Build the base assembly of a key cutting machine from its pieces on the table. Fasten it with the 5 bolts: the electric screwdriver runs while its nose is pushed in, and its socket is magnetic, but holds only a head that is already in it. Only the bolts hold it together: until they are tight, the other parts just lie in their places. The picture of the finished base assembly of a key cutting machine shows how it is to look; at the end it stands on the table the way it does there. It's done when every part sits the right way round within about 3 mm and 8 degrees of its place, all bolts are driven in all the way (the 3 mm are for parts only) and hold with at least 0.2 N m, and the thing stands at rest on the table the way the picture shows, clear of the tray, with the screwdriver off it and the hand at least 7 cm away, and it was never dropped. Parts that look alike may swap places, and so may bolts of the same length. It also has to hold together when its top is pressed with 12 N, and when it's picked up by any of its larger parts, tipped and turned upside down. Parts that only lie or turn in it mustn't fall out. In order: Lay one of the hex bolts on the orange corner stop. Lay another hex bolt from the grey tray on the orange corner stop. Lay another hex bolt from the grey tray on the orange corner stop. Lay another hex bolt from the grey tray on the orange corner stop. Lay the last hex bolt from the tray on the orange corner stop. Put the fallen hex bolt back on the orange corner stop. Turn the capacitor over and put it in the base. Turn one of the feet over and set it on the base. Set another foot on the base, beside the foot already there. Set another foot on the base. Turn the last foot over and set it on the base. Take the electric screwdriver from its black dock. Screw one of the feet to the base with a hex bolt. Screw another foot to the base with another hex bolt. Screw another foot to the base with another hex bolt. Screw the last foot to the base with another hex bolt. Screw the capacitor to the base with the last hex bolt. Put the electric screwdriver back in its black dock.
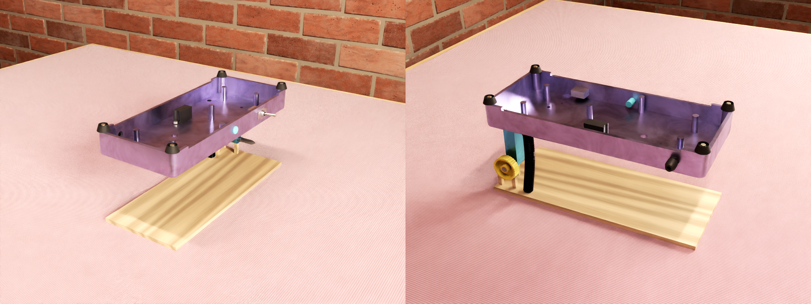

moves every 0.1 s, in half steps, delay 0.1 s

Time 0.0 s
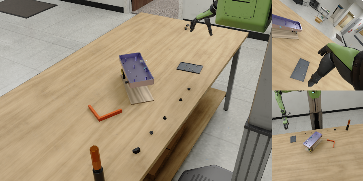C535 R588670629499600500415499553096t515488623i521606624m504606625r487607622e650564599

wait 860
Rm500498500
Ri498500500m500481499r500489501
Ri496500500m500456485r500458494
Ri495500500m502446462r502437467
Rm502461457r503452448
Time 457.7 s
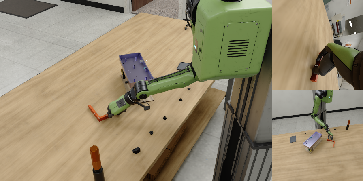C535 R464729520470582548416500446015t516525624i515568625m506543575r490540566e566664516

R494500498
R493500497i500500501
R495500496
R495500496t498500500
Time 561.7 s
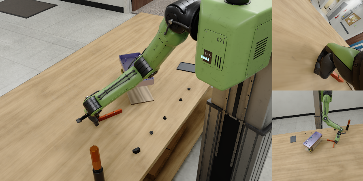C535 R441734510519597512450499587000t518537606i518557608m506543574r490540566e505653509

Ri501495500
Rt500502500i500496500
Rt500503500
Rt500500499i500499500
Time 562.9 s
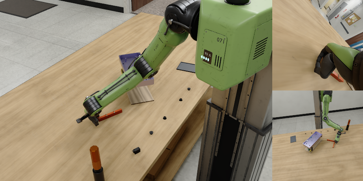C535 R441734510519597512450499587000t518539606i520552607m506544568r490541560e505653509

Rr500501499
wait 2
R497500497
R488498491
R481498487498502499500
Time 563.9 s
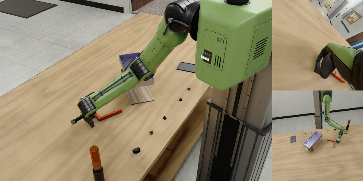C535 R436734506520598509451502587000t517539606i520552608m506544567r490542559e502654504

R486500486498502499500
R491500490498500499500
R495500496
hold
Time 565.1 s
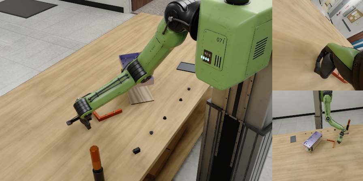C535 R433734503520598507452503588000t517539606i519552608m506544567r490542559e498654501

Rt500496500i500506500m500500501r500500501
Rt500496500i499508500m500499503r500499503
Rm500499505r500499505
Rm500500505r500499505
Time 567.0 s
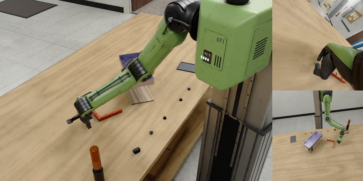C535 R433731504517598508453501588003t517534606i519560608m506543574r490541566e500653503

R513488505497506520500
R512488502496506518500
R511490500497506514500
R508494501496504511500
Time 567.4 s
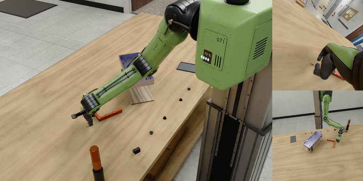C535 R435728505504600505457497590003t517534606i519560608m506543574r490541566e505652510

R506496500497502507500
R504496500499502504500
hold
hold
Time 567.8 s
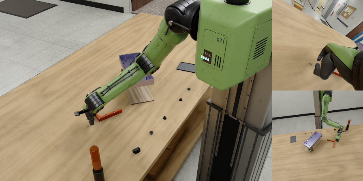C535 R436727505498600503460496591003t517534606i519560608m506543574r490541566e508651513

hold
hold
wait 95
R498504499
R497508497498500499500
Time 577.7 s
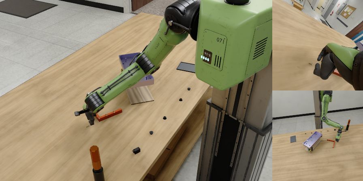C535 R436727505498600503460496591003t517534606i519560608m506543574r490541566e508651513

R495510496
R495508496498498499500
R495508496498498499500
R496510499498498499500
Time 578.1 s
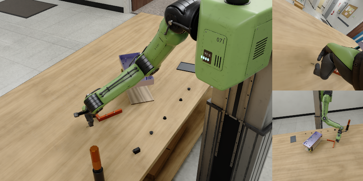C535 R435729504499600502459498591003t517534606i519560608m506543574r490541566e507652512

R496510499
R496510499498498499500
R494510498
R494510498498498499500
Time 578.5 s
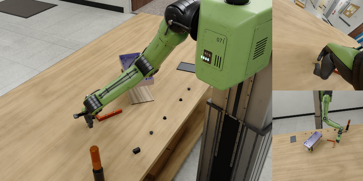C535 R434732504499600501458499591003t517534606i519560608m506543574r490541566e506653510

R496508499
R497508497498498499500
R497506497
R498504499
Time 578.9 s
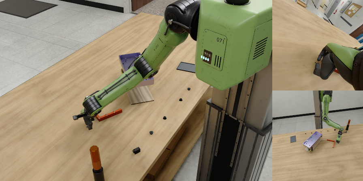C535 R433734503500600499457501590003t517534606i519560608m506543574r490541566e506653509

R500504500
R500504500
R500504500500502500500
hold
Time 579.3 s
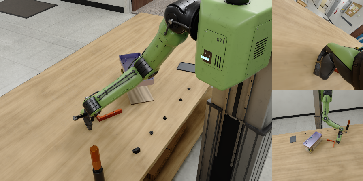C535 R433735503500600499457501590003t517534606i519560608m506543574r490541566e505654508

R500504500
Ri499500501
R501500498
hold
hold
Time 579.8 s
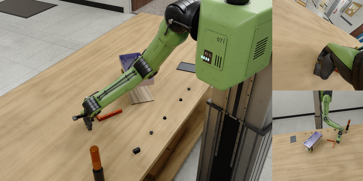C535 R433735503500600499457501590003t517534606i518560608m506543574r490541566e505654508

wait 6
Rt500504500i500496500
Ri500495500
Rt500504500i501495500
Ri501495500
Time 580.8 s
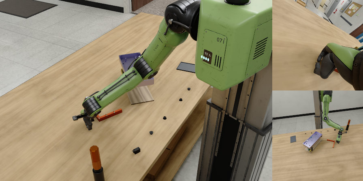C535 R433735503500600499457501590000t517537606i518557608m506543574r490541566e505654508

Ri501495500
Rt500501500
Rt500499500i499500500
Rt501502498i500499499m500500499r500500499
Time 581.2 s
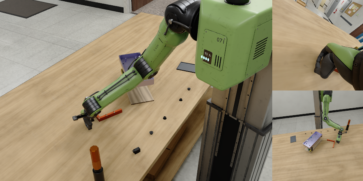C535 R433735503500600499457501590000t517538607i519552608m506543574r490541566e505654508

Ri500498498m500500497r500500497
Rt500503499
Rm500500497r500500497
Rm500500497r500500497
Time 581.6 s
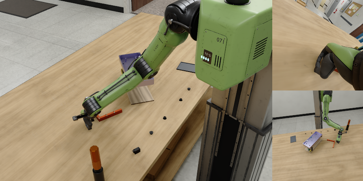C535 R433735503500600499457501590000t518539606i519552607m506543572r490541563e505654508

Rm500500497
Rm500500497r500501498
hold
Rm500501498r500501499
hold
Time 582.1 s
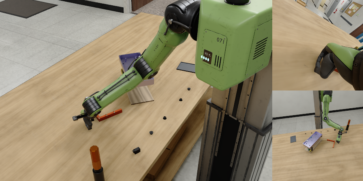C535 R433735503500600499457501590000t518539606i519553607m507544567r490542559e505654508

hold
hold
Rt500501499
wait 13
Ri500497499
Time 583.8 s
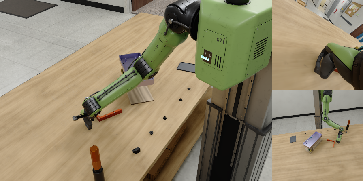C535 R433735503500600499457501590000t518539605i519552607m507545566r490542559e505654508

hold
hold
hold
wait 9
Rt500502500
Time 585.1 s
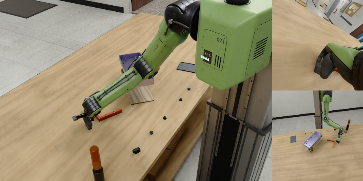C535 R433735503500600499457501590000t518539605i519552607m507545566r490542559e505654508

hold
hold
hold
hold
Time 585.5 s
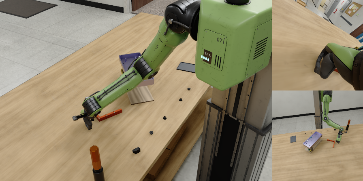C535 R433735503500600499457501590000t518539606i519552607m507545566r490542559e505654508

R500498500
R501484498502504501500
R502472494503510503500t500502499i501497498
R504474489500518504500
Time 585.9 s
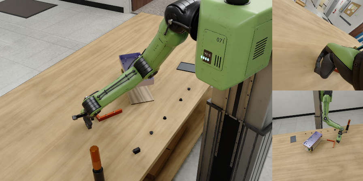C535 R433732503499600500459500591000t518539606i519552608m507545566r490542559e505653508

R508484484498526506500
R510494480498532506500
R510498478498534506500
R511498476498534506500
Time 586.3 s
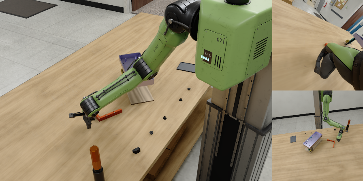C535 R434730499495600499479500598000t518539606i520552608m507545566r490542559e505654506

R510496478497534507500
R513496477498536506500
R512496474500536506500
R512494473500534504500
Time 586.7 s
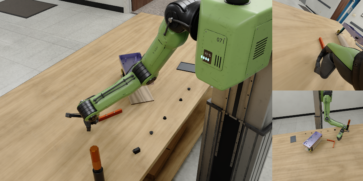C535 R437729494489599500506501600000t518539606i520552608m507545566r490542559e503656501

R513494471500534504500
R515494471502536505500
R516494470502536505500
R514492469503534503500
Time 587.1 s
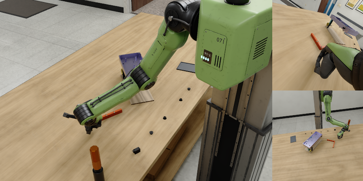C535 R439727488486599504532501595000t518539606i520552608m507545566r490542559e502658494

R513490471503530503500
R514490473503526503500
R513490477503524503500
R510492480504520501500
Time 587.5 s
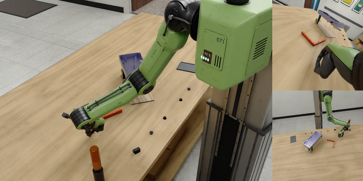C535 R442725482484598510552500585000t518539606i520552608m507545566r490542559e500659488

R508494484502514501500
R503496491502508501500
R501498498500502500500
R500500500
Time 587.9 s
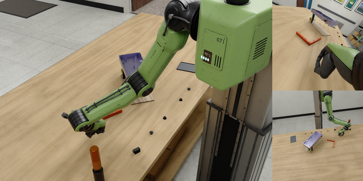C535 R443724479484598514560498580000t518539606i520552608m507545566r490542559e499659484

hold
hold
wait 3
B492500500
B478500500
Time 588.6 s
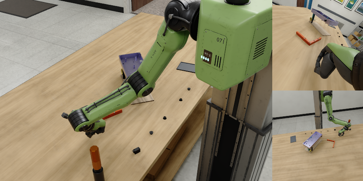C535 R443724479484598513560499580000t518539606i520552608m507545566r490542559e499659484

B464500500
Rt501502499 B458500499
B460500499
R500500500 B473500499
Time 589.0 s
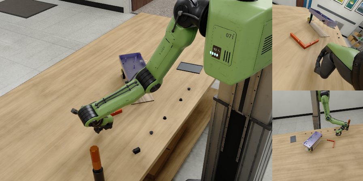C535 R454724488485598513560499580000t518539606i520552608m507545566r490542559e509659493

B490500498
R494504500503502499500 B500500488
R499506515506504500500 B501500471
R509506538508508501500 B500500453
